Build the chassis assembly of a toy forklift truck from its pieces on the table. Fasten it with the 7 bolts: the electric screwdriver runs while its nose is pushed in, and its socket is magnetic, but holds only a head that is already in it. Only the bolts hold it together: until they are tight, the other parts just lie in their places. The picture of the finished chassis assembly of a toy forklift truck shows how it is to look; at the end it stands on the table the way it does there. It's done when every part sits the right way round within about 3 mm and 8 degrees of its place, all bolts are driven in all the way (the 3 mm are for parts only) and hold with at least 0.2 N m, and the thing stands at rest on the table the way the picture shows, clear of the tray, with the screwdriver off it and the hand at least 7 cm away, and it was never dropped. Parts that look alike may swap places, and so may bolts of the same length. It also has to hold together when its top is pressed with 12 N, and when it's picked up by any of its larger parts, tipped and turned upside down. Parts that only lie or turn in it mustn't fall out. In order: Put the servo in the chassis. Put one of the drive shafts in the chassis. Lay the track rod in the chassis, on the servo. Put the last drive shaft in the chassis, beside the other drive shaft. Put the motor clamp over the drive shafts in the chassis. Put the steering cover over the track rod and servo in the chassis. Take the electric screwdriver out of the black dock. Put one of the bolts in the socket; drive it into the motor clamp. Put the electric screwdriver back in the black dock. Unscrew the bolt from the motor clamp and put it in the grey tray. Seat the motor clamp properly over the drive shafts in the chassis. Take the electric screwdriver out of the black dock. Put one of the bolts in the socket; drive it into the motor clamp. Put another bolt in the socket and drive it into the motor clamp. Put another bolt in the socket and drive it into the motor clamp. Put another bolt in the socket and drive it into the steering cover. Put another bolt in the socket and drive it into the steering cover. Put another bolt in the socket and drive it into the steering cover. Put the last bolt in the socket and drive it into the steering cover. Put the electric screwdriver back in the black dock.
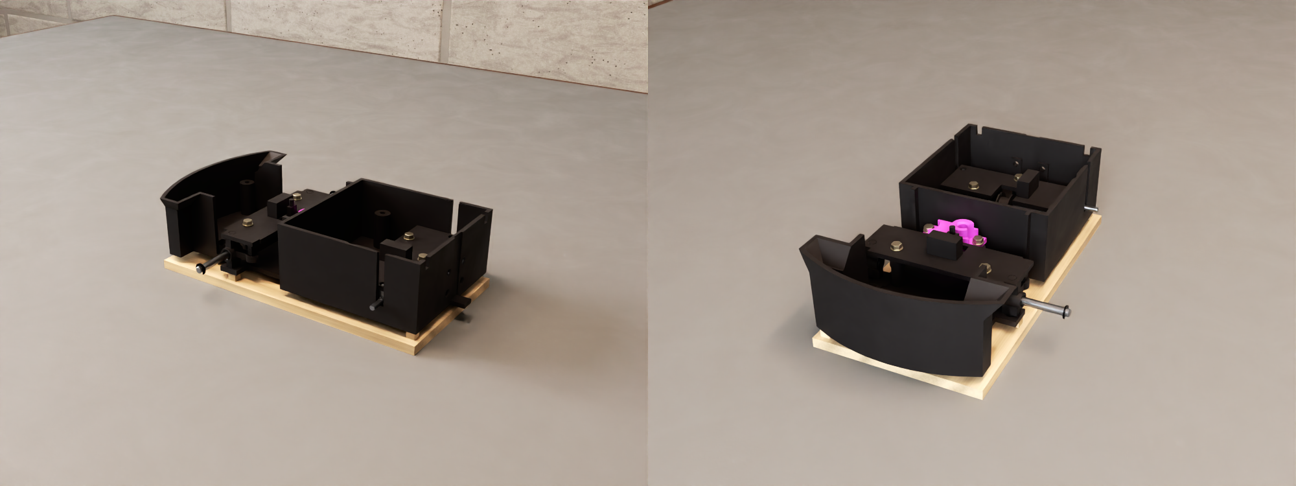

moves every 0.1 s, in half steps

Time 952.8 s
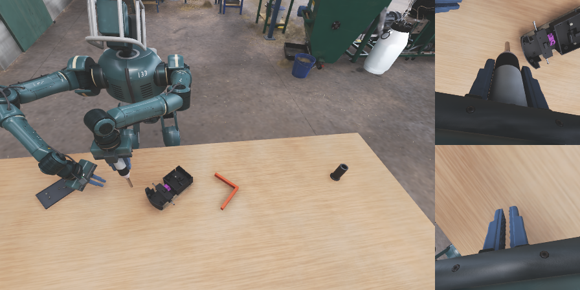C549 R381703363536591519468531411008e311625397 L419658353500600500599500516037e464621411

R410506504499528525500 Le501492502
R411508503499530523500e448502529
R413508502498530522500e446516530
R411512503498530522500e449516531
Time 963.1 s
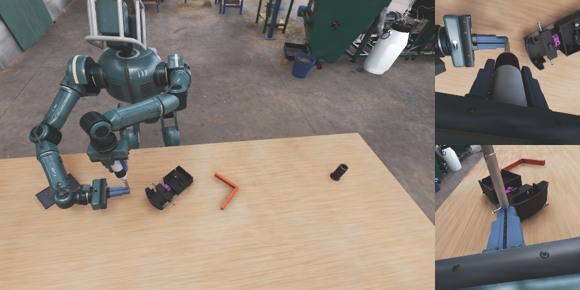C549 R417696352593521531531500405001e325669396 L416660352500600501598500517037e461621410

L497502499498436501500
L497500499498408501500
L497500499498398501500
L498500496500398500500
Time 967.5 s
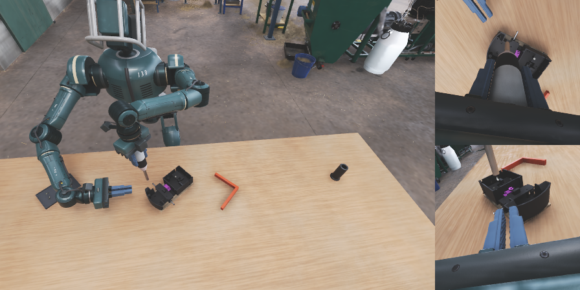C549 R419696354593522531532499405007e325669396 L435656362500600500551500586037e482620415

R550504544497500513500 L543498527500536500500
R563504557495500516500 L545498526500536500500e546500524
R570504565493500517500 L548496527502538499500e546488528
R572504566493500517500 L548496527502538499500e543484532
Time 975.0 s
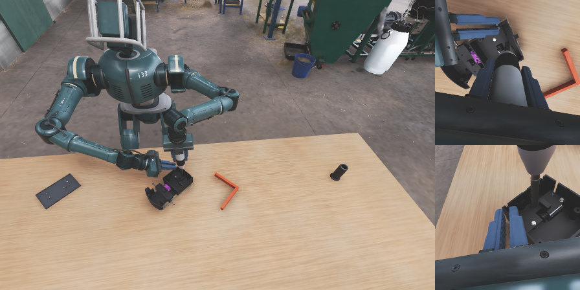C549 R458701387581552527532500405007e342654390 L466676379500600500599500515037e514638434

L500508500
hold
hold
hold
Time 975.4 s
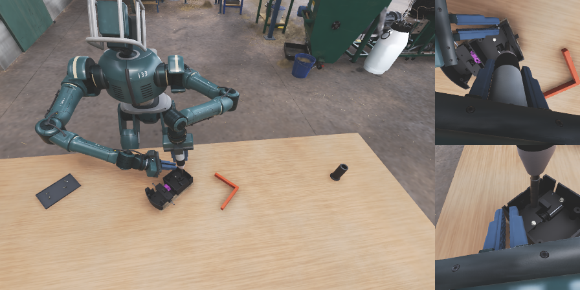C549 R458701387581552527532500405007e342654390 L466676379500600500599500515037e514638434

L500508500
hold
hold
hold
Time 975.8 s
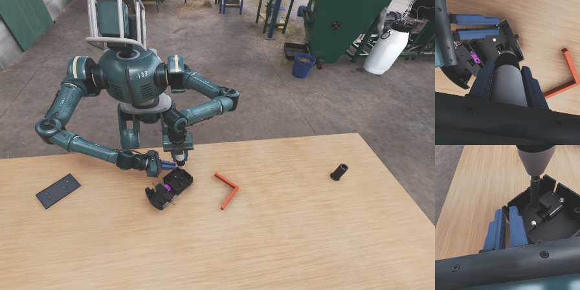C549 R458701387581552527532500405007e342654390 L466676379501600500599499515037e514638434

L502508499
hold
hold
L500508500
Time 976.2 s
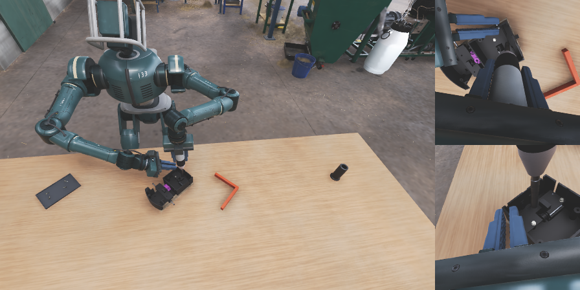C549 R458701387581552527532500405007e342654390 L466677379500600500599500515037e514638434

hold
hold
hold
hold
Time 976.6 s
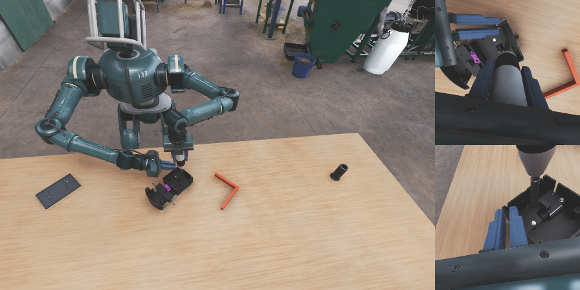C549 R458701387581552527532500405007e342654390 L466677379500600500599500516037e514638434

hold
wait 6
L499504498
L499500498
L500496500
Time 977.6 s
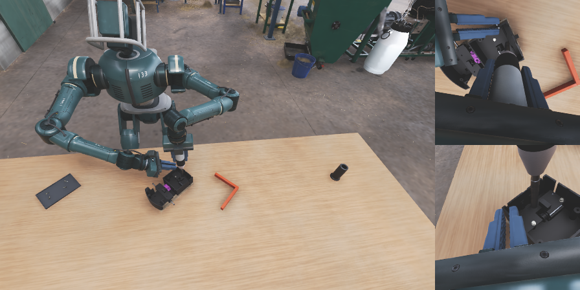C549 R458701387581552527532500405007e342654390 L466676379501600501599499515037e514638434

L500492500
L500488500
L500482500
L500478500
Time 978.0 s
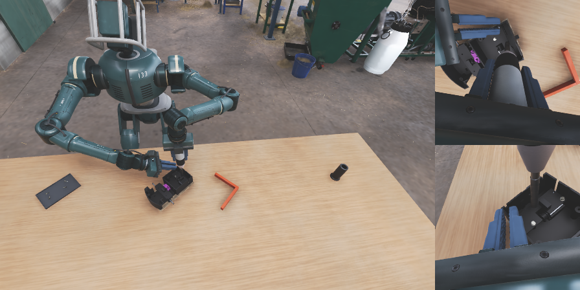C549 R458701387581552527532500405007e342654390 L466674379500600500599500515037e514638434

L501476502e498482501
L501480502
hold
hold
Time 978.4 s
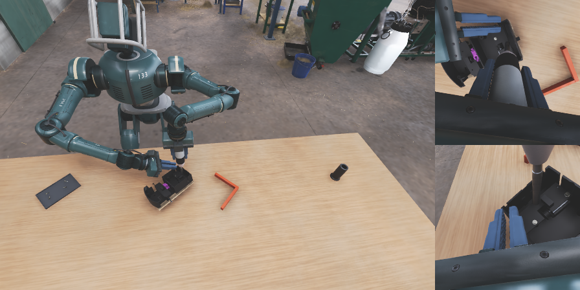C549 R458700387581551527532500405007e342654390 L466672379500600499599500515037e514636434

hold
L501494502
hold
hold
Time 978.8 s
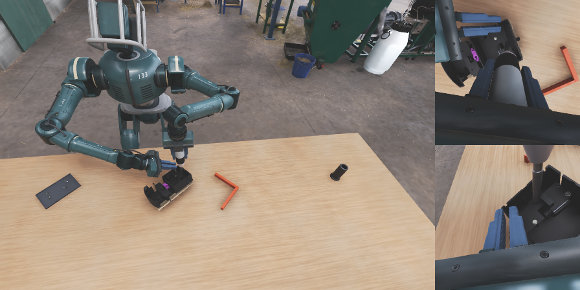C549 R458701387581552527532500405007e342654390 L466672378500600499599501515037e514636434

hold
hold
hold
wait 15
L501496502
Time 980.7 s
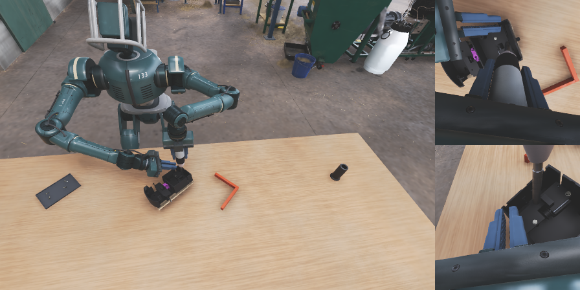C549 R458701387581552527532500405007e342654390 L466672379500600499599501515037e514636434

L501498502
L500502500
L497506499
L497506499
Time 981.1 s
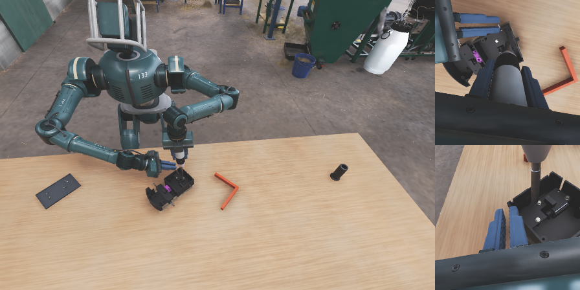C549 R458701387581552527532500405007e342654390 L466673379500600500599500515037e513636434

L500504500
L500504500
L500506500
L500506500
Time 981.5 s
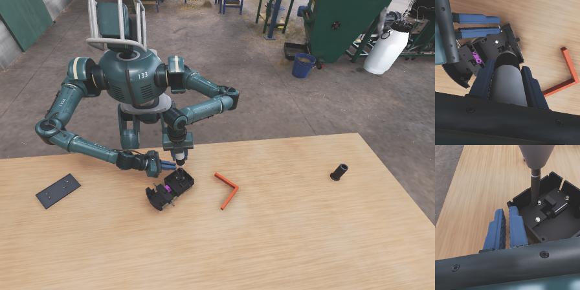C549 R458701387581552527532500405007e342654390 L466674378500600500599500515037e514637434

L500504500
L500502500
hold
hold
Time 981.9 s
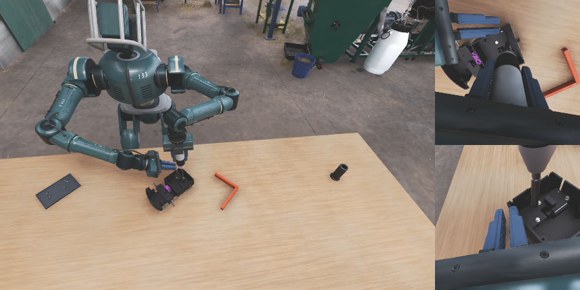C549 R458701387581552527532500405007e342654390 L466676378500600500599500515037e514637434

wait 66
L500496500
R492490497 L498482501
R481478494 L498466501
R462470488500500504500 L498446501e496460502
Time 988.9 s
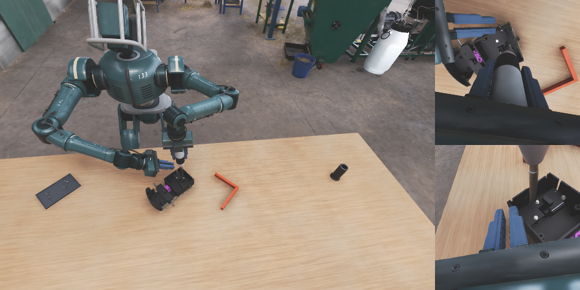C549 R455698386581552527532500405007e340653390 L466671378500600500599500515037e513636434

R443470486498502510500 L498432501e493438504
R421484482497502515500 L484430490e481436494
R405502482498502522500 L463440481
R399512478498504526500 L437462465
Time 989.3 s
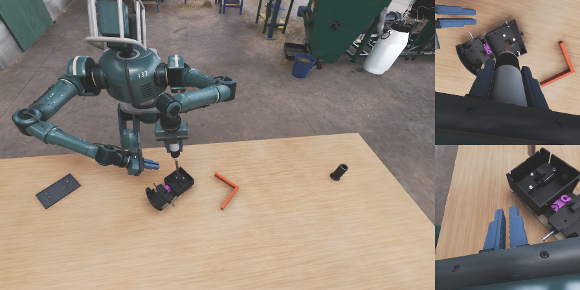C549 R440695383575561525530502405007e329643390 L462659377500600500599500515037e509624432

R400516480496504527500 L417484453
R400516480495504525500 L407496451
R398516481495504525500 L405500452e418486450
R399514483496504527500 L409500450
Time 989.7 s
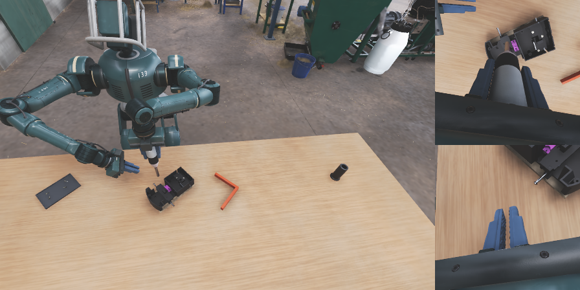C549 R415699378562576519525504403007e316635394 L441657365501600501599499515037e492621420

R399514483496504527500e457464522 L411498449
R396514482496504527500 L413500450
R396512482495504525500 L421500455
R397510479495504525500 L438498467
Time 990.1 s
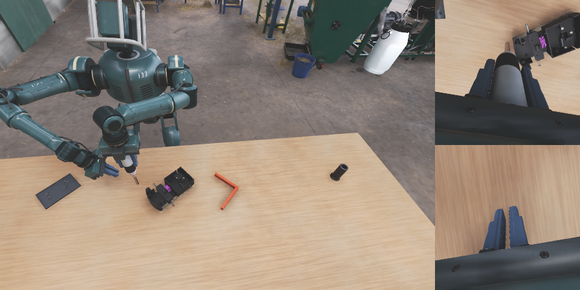C549 R395702375548586515521505402007e306628399 L424657356500600501599499515037e471620412

R399510478495504525500e465474525 L459498478
R399508478493506526500 L481496490
R398508481493506526505
R393510481493506526500e458506528 L502498499
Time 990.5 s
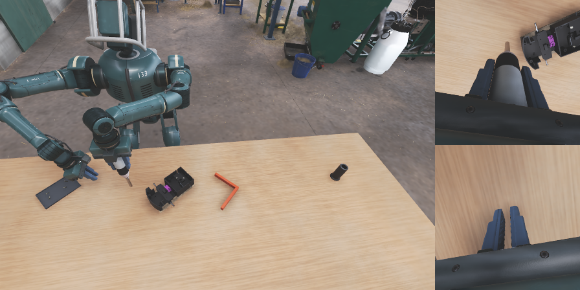C549 R370704370530595509516504401012e298624405 L419657353500600500599500515037e464620411

R392510479493506526500e457518529
R394510478493506526497e461520529 L500498500
R399508478493506526500
R404506480494506523500
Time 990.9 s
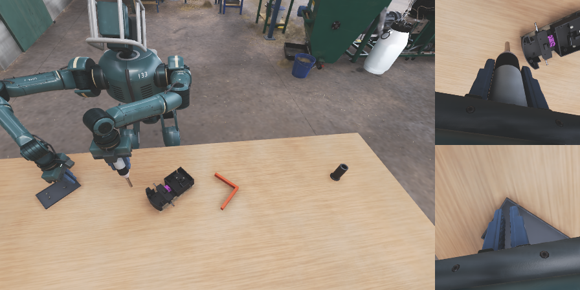C549 R347706365512599503511502401009e290628412 L419657353500600500599500515037e464620411

R415506483495504521500e475514522
R435508487495502516500
R456506489495502512500e485516510
R478500493
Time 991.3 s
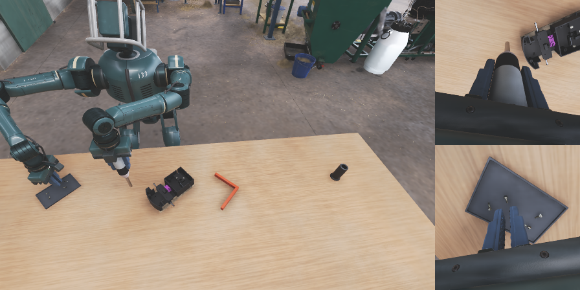C549 R335707363502600500508500400009e285630415 L419657353500600500599500515037e464620411

hold
R500502500
hold
hold
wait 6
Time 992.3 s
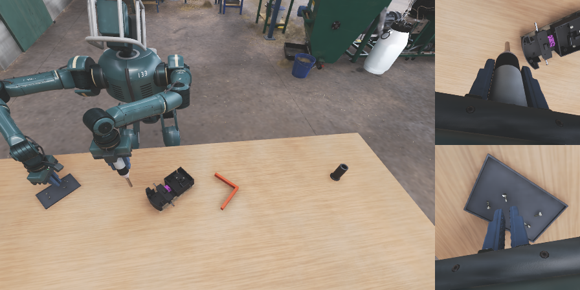C549 R335707363502600500509499400009e285631416 L419657353500600500599500515037e464620411

R500502500
R503514501
R504528500501498502500
R504534500
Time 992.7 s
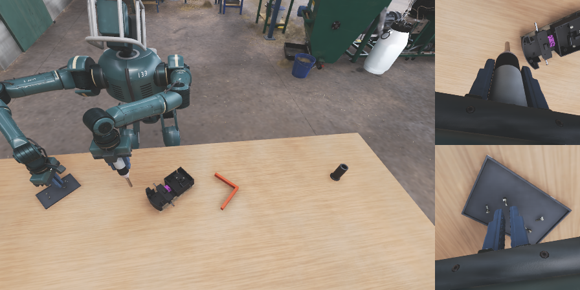C549 R335711362501600500509500400009e286632414 L419657353500600500599500515037e464620411

R504532500500498500500
R502524499
R500516500
hold
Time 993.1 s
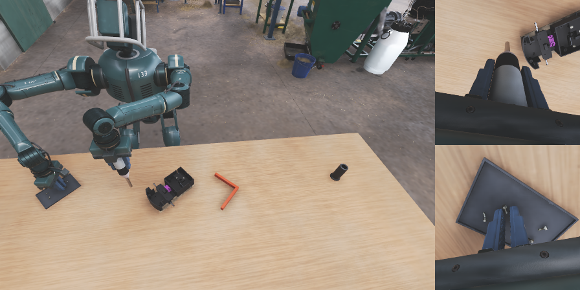C549 R336716362501600500510500400009e287634413 L419657353500600500599500515037e464620411

hold
R501500502
hold
hold
R500500500
R498502501
hold
R496502500
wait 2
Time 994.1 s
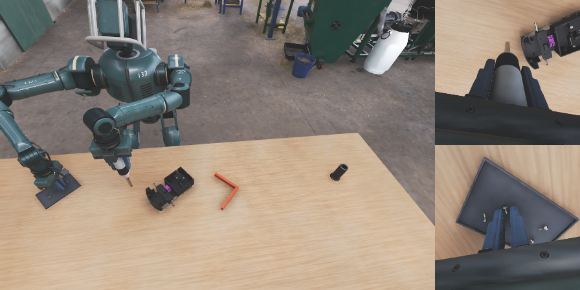C549 R335716362501600500510500400009e287634413 L419657353500600500599500515037e464620411

hold
hold
R500502500500500500491
hold
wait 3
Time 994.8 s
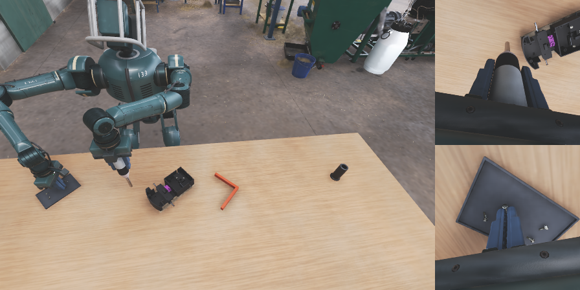C549 R335716363501600500510500400001e286634413 L419657353500600500599500515037e464620411

R500502500
hold
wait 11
R502492499
R508480498501498497500
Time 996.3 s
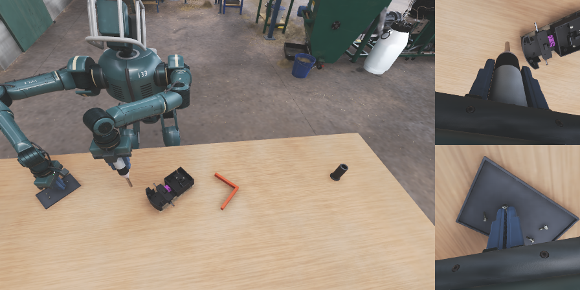C549 R335716362501600500510500400001e286634413 L419657353500600500599500515037e464620411

R529472496504496487500
R557478493509496473500
R575484493510496468500
R581486492511494465500
